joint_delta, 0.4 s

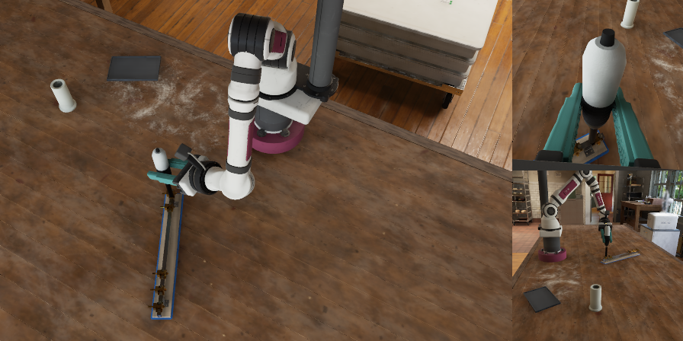R joints -16 39 120 -87 83 -46, 322 -120 901, -3 -88 -48, -100 3 1, 30. Camera 763 382 1848, -48 -27 -84, -49 87 -1

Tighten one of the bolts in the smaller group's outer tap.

R499508503495497516470
